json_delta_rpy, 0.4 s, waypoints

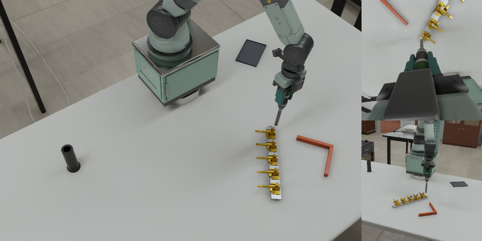R 398 164 207, 0 0 -100, 0 -100 0, 32. Camera 962 -648 1276, -50 35 -79, 57 82 0

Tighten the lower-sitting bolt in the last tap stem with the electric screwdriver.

{"arm": {"position": {"x": -1.5, "y": 0.1, "z": -19.8}, "grip": 0.23}}
